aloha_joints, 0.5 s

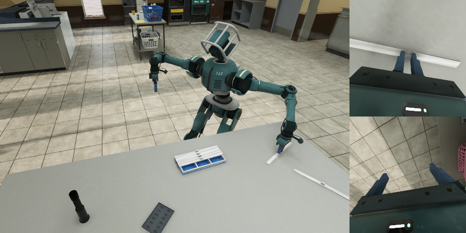R joints 108 72 -91 113 -78 103 -97, 390 -336 261, 1 0 -100, 64 77 0, 110. L joints 102 129 -118 103 -102 74 61, 129 607 20, 0 0 -100, 99 -11 0, 17. Torso joints 347. Base. Camera 1345 799 999, -59 -57 -57, -70 72 0
[1.773, 2.260, -2.057, 1.806, -1.779, 1.285, 1.068, 0.15, 1.890, 1.251, -1.584, 1.969, -1.364, 1.795, -1.701, 1.00, 0.347, 0.000, 0.000, 0.000]

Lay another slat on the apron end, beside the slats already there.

[1.748, 2.276, -1.955, 1.844, -1.751, 1.365, 1.068, 0.00, 1.890, 1.251, -1.584, 1.969, -1.364, 1.795, -1.701, 1.00, 0.347, 0.000, 0.000, 0.000]
